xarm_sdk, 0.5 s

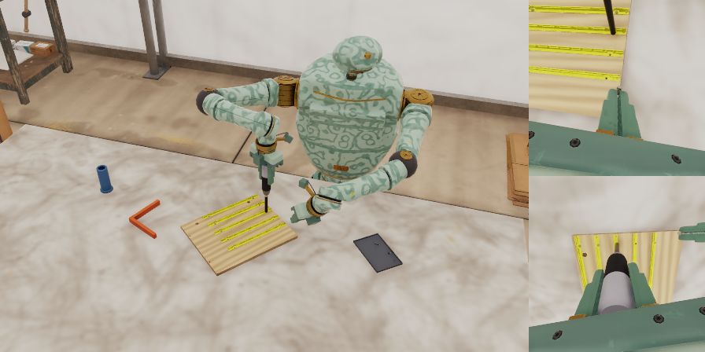R 494 -231 165, -1 1 -100, 56 83 0, 31. L 566 -116 65, -30 -53 -79, -65 72 -23, 2. Base. Camera 1832 58 1240, -77 -17 -61, -22 98 0
right.set_servo_cartesian([493.6, -230.7, 164.9, 179.8, -0.5, 146.1])
right.set_gripper_position(236)
left.set_servo_cartesian([565.9, -116.5, 65.3, -163.6, -34.4, -147.2])
left.set_gripper_position(14)
base.move(0.0, 0.0, 0.0)

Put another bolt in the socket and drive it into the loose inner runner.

right.set_servo_cartesian([493.6, -230.7, 161.7, 179.9, -0.6, 146.2])
right.set_gripper_position(160)
left.set_servo_cartesian([566.9, -143.3, 38.7, -179.8, -41.7, -119.9])
left.set_gripper_position(1)
